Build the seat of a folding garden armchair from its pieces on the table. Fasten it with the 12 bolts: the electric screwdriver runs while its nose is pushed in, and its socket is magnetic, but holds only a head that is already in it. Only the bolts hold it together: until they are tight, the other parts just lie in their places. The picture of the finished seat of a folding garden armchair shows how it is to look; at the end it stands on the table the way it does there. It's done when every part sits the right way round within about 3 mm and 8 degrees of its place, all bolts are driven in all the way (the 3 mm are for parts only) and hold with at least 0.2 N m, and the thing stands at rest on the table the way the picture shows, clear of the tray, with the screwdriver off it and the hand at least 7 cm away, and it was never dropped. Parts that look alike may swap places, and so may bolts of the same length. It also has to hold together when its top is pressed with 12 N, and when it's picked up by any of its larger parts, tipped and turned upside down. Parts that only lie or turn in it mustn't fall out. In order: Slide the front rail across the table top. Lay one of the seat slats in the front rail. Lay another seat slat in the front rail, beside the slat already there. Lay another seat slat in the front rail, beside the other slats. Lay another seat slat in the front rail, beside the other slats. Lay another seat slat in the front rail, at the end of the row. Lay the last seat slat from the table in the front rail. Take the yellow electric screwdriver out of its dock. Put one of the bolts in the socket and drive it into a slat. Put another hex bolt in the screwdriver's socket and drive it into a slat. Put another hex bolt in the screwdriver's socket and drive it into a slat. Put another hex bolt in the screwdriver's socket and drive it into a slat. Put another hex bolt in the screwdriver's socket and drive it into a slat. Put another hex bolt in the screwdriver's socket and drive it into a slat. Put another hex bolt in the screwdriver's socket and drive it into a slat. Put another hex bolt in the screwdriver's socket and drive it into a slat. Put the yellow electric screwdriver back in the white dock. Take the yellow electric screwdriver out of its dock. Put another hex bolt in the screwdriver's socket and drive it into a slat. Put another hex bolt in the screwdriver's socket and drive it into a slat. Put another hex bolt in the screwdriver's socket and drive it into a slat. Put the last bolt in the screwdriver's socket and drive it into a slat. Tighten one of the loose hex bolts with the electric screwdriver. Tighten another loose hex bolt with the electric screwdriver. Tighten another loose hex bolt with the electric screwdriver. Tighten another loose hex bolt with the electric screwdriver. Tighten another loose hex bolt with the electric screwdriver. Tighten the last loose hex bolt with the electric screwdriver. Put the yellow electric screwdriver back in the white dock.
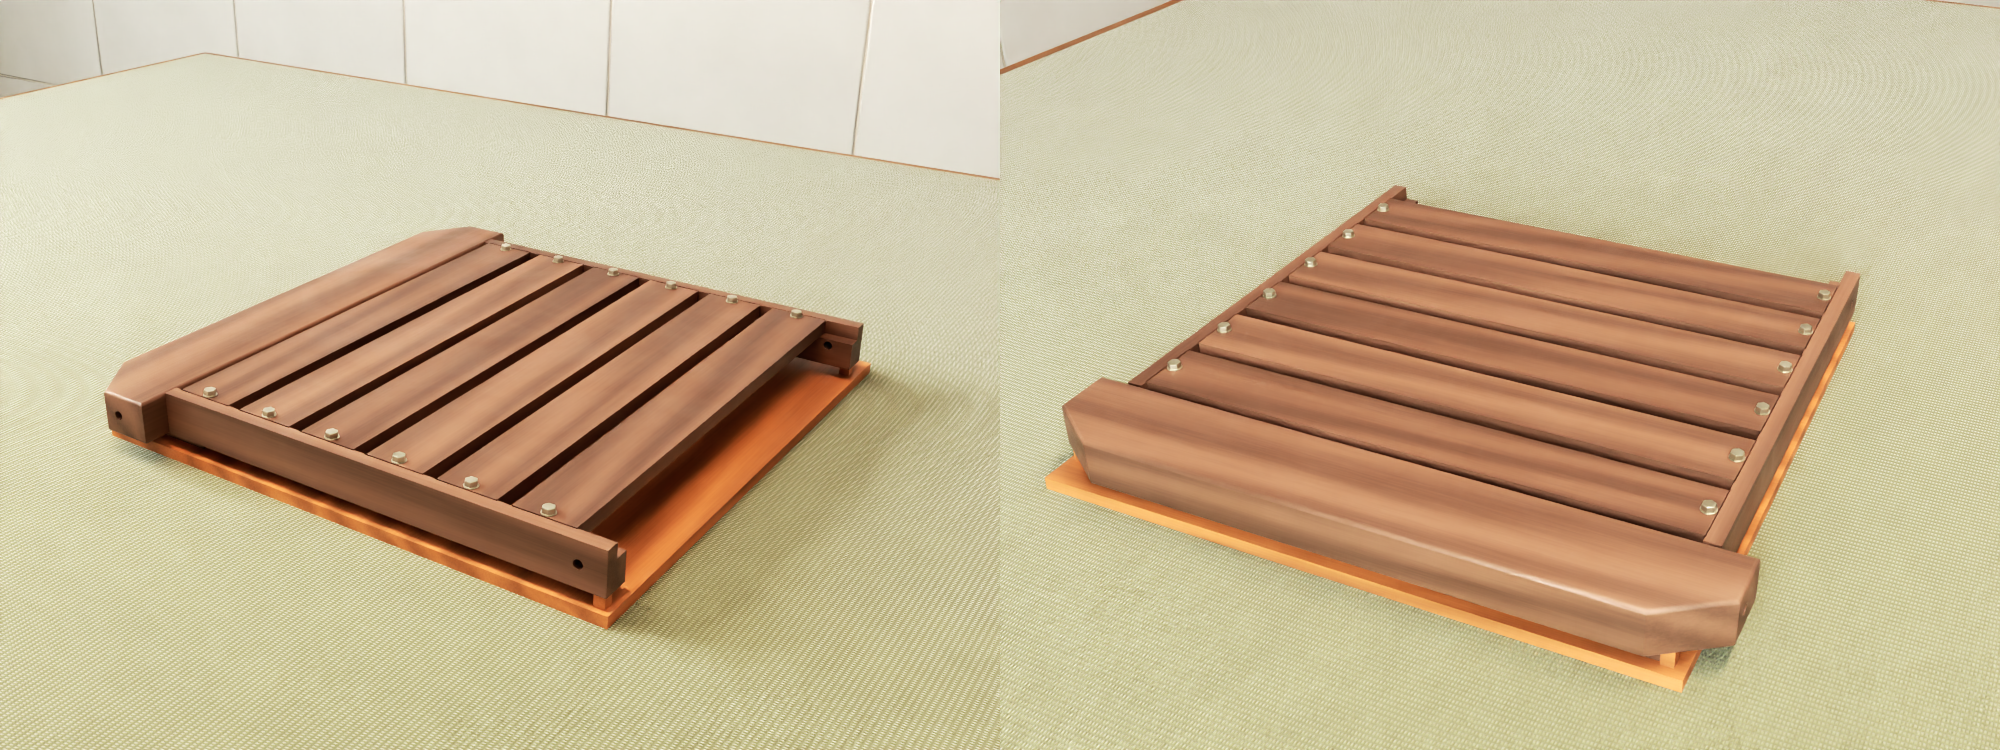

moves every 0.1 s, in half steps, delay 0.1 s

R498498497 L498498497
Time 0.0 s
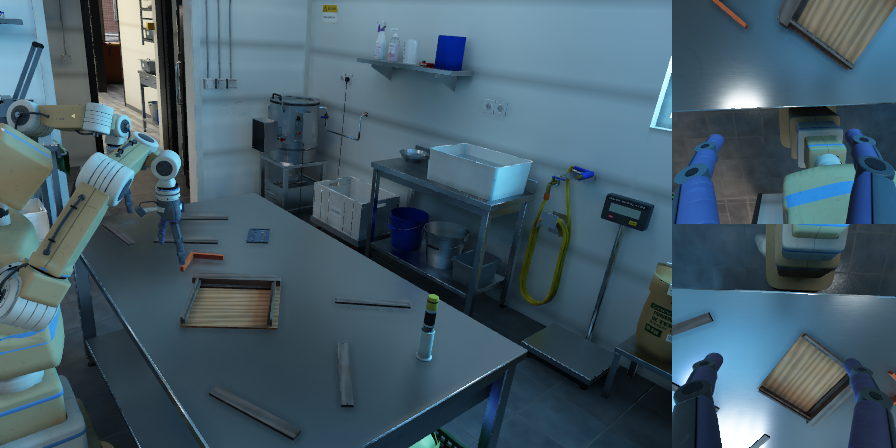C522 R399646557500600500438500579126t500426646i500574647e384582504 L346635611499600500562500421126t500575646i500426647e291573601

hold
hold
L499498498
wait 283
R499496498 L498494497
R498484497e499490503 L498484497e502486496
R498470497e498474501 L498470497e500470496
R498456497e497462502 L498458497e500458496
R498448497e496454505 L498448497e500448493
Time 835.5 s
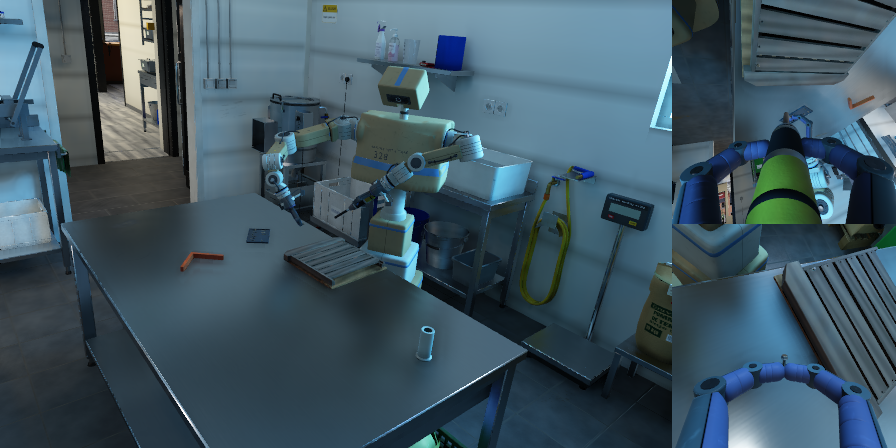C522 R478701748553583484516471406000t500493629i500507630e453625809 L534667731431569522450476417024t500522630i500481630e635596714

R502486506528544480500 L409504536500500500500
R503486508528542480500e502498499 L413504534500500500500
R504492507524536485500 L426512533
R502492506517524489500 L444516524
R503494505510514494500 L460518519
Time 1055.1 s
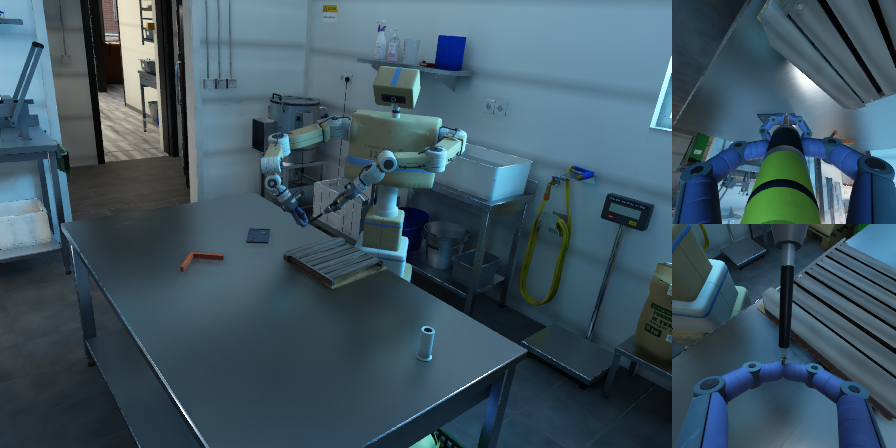C522 R483699745564576492488500401000t500492630i500506631e447626802 L509676742432573513492510401024t500522630i500481630e610617745

hold
hold
hold
hold
R502496503i500495496
hold
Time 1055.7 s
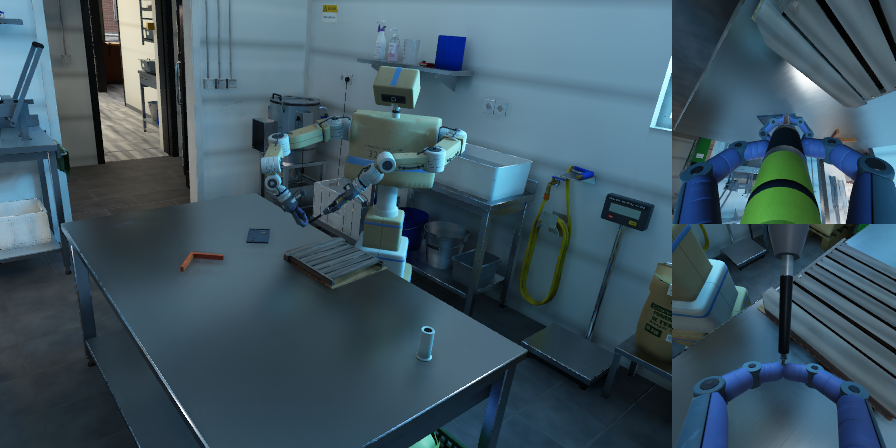C522 R483699745564576492488500401000t500492630i500506631e447626802 L508677743432572512490507401024t500522630i500481630e610617746

Rt500502499
hold
hold
hold
hold
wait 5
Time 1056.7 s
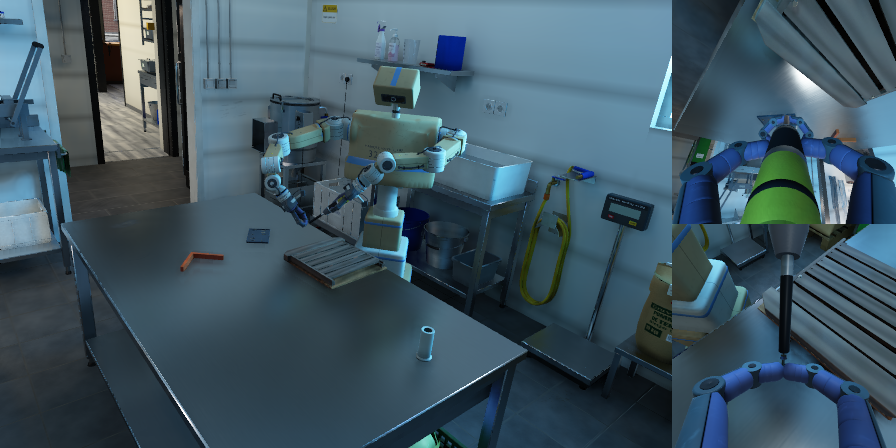C522 R483699745564576492488500401000t500492630i500506630e447626802 L508677743432572512490507401024t500522630i500481630e610617746

hold
hold
Ri500495497
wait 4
L501498502
L499500503
L499500503
L501498502
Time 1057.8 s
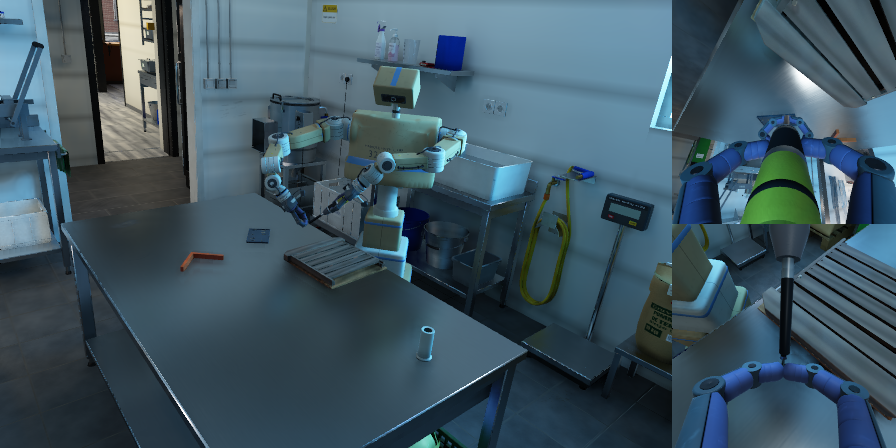C522 R483699745564576492488500401000t500492630i500506630e447626802 L508677743432572512490507401024t500522630i500481630e609617746

L502498503
hold
L502496503
hold
L504496502
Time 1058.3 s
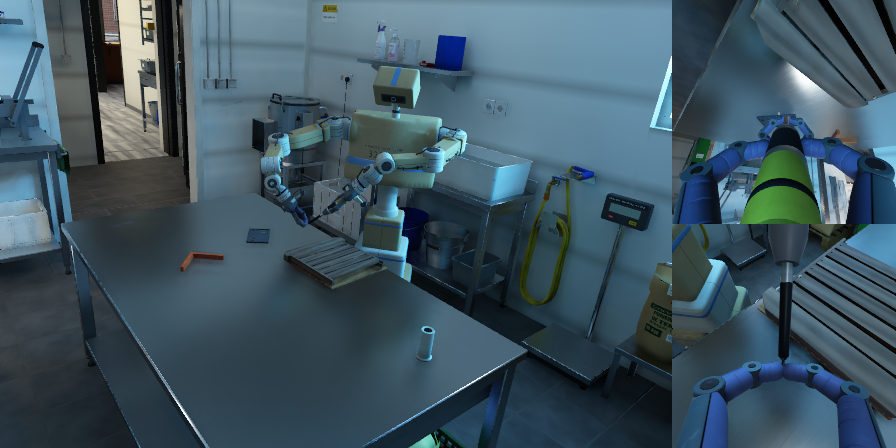C522 R483699745564576492488500401000t500492630i500506630e447626802 L507678743432572512490507401024t500522630i500481630e609617746

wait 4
L504494502
hold
L503496501
L504496502
L505496504
L505496504499500498500
hold
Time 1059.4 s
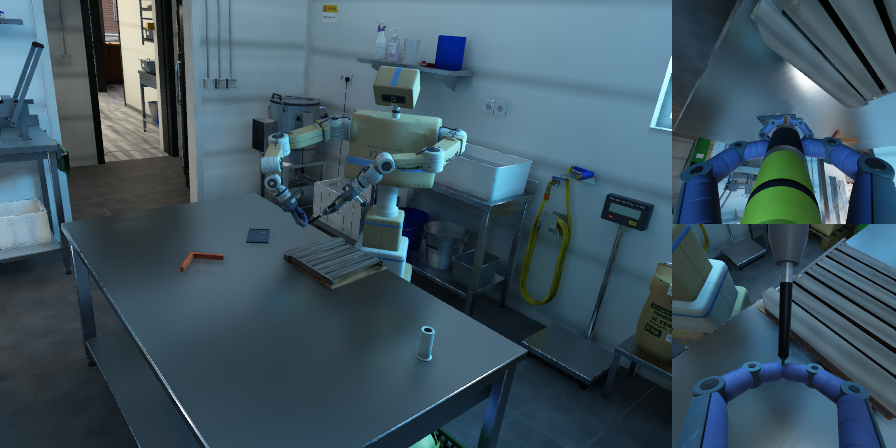C522 R483699745564576492488500401000t500492630i500506630e447626802 L507678743432572512490507401024t500522630i500481630e609617746

L502494503
L502494503503498501500
L504494502509494499500i500529479
L504496502509494499500
L502498503491508501500
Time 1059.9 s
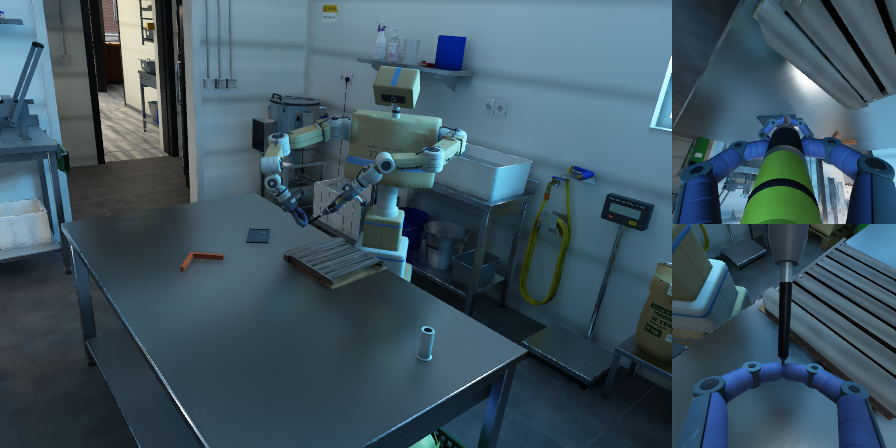C522 R483699745564576492488500401000t500492630i500506630e447626802 L507678743433573513492510401024t500522630i500481630e608617746

L502498503481516503500
L504496502494504502500
L504496502511490498500
L503496501509494499500
L504496502500502500500
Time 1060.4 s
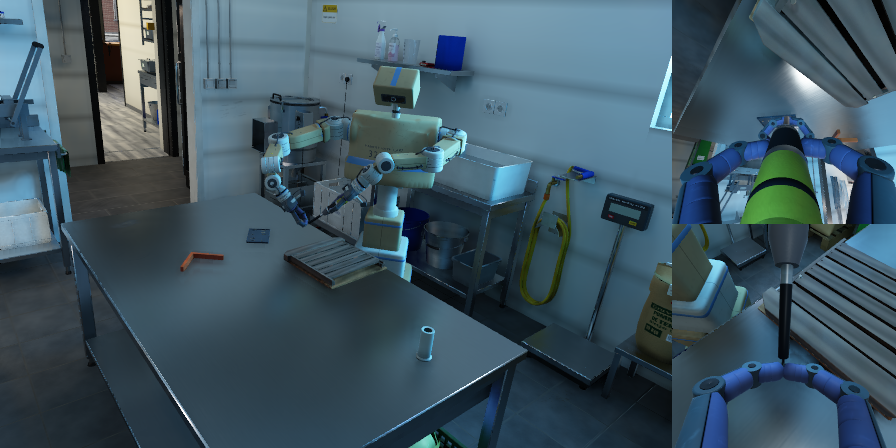C522 R483699745564576492488500401000t500492630i500506630e447626802 L507678743433573512490508401024t500522630i500481630e608617747

L504496502
hold
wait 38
Rt500503498
hold
hold
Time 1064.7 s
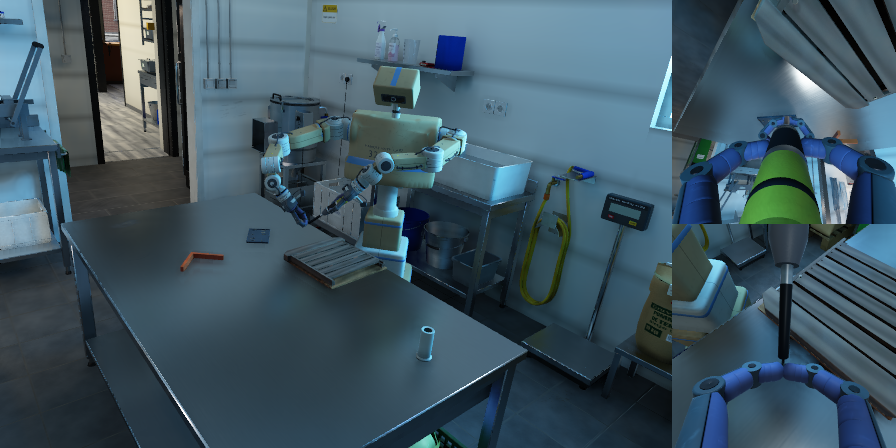C522 R483699745564576492488500401000t500492630i500506630e447626802 L507678743433573513490508401024t500522630i500481630e608617747

Rt500502499i500496498
Rt500501499i500499499
Rt500499500i500501500
Rt500497500i500503500
Rt500494500i500505500
